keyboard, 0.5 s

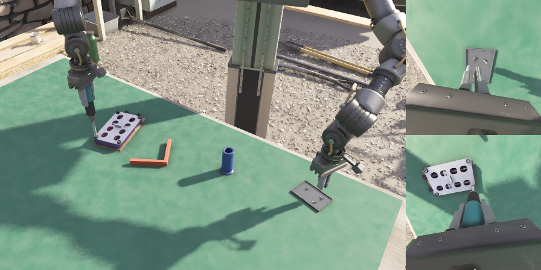R -385 726 1086, -1 100 1, -29 0 -96, 33. L 398 866 830, 0 100 0, -86 0 -50, 8. Base. Camera 926, 1 63 78, 100 -2 0

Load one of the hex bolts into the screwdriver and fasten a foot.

R> x33
